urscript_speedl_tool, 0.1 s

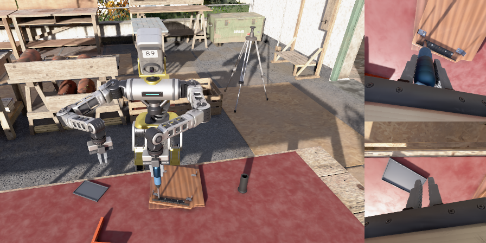R -394 862 995, 0 100 0, 91 0 41, 14. L -110 822 862, 1 100 0, 100 -1 3, 32. Base. Camera 1005, 0 53 85, 100 0 0

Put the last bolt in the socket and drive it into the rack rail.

speedl(in_tool([0.000, 0.000, 0.000, 0.00, 0.00, 0.00]), a=5) # right
rq_move(223) # right
speedl(in_tool([0.000, 0.000, 0.000, 0.00, 0.00, 0.00]), a=5) # left
rq_move(203) # left
set_base([0.000, 0.000, 0.00])
